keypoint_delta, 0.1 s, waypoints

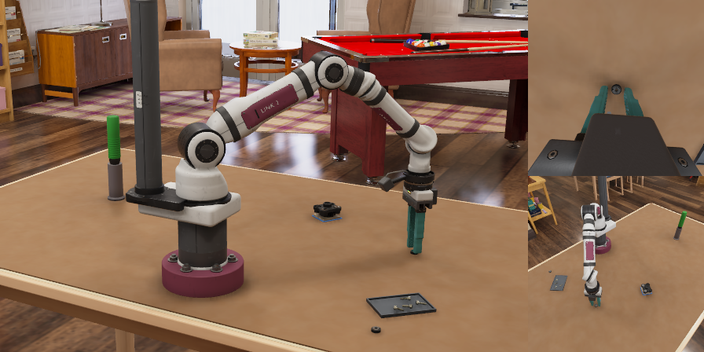R 348 680 1751, 0 100 0, 22 0 -98, 27. Camera 701, 0 28 96, 100 -1 0

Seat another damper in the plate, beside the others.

R500505500499500504501500496
